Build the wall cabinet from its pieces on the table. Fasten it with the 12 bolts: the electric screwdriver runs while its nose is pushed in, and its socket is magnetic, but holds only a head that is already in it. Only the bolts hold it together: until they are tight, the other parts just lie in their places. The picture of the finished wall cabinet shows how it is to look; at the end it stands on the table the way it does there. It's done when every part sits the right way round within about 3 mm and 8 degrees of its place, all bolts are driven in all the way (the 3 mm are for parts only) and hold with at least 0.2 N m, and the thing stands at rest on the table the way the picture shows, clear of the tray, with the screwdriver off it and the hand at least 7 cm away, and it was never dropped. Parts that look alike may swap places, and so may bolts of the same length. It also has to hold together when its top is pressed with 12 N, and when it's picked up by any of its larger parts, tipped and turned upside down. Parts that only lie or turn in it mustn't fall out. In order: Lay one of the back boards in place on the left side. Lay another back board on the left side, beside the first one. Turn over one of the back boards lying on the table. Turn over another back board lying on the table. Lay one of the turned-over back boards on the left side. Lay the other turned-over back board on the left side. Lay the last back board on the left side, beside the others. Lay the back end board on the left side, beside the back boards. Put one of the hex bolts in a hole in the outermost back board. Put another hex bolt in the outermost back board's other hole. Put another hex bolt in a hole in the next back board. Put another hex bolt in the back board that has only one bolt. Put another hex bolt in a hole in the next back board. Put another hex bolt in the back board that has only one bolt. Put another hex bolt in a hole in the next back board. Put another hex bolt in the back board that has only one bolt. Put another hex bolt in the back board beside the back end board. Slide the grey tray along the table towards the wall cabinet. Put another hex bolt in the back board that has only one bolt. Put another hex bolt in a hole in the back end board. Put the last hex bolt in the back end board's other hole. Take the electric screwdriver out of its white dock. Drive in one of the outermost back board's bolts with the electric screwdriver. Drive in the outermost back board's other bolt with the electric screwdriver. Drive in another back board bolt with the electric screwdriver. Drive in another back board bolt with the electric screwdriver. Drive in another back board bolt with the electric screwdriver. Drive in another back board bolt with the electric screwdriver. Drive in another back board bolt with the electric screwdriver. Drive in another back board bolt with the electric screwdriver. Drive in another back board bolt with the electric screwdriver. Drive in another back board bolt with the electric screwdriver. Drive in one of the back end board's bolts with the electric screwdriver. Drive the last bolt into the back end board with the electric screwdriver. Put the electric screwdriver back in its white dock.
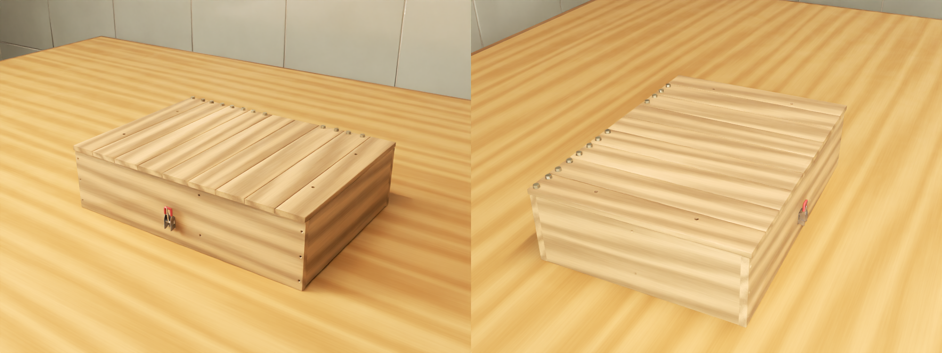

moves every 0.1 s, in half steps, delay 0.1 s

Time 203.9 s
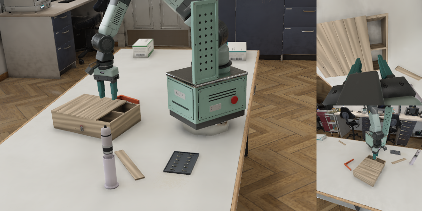C521 R440655682500600500588500453050e485531702

R527518411500472500500
R528530401500468500500
R529534399500468500500
R527534397498468500500
R527532399498468500500e479520418
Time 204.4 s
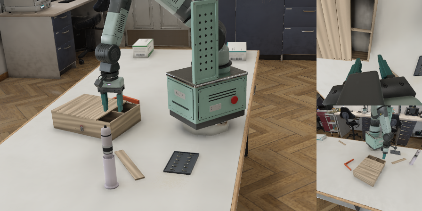C521 R448661656500600501598500480050e480533688

R525532397500468500500
R525530397500468500500
R526528401500468500500e494524416
R528524403500470500500
R528524401500470500500
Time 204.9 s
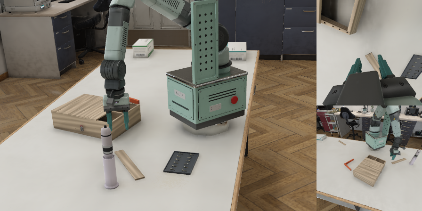C521 R454669629500600500600500510050e475539666

R526528403500470500500
R525528407498470500500
R524526417498474500500
R518520438500480500500e498528461
R511512459500486500500
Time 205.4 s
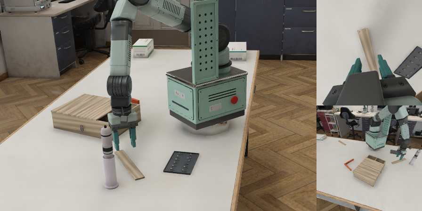C521 R461675607500600500594500533050e475547647

R504506476
R502502490
hold
R500500502500498502500
hold
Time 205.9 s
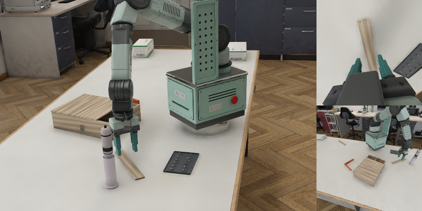C521 R462677601500600500592500539050e475550644

R500500500500500500500
hold
hold
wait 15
R500506500500500500494
R500514500
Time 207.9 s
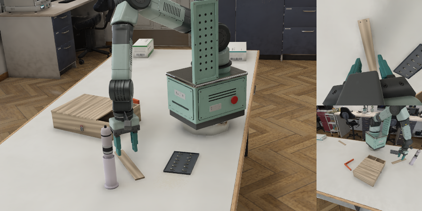C521 R462677601500600500592500539050e475550644

R502526500
R504538501
R504540501500502500500
R502534498
R502524498
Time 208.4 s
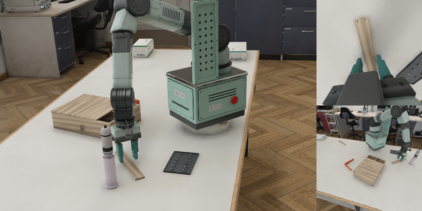C521 R463684601500600500592500539044e474555640

R500518498
R500510500
hold
R500500500
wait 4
R500502498
hold
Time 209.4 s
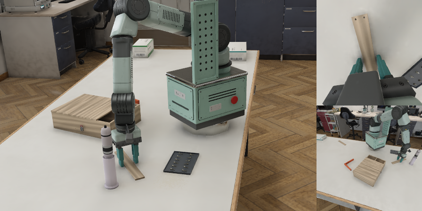C521 R463689601500600500592500538044e474558638

hold
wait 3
R500500500500500500483
hold
hold
hold
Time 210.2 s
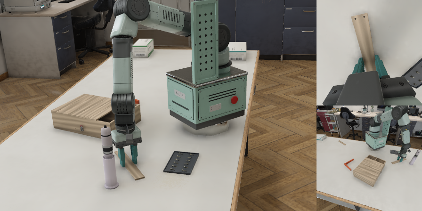C521 R463689601500600500592500538034e474558638

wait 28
R500498500
R500494502
R500488502e496494513
R500482500
R500470502
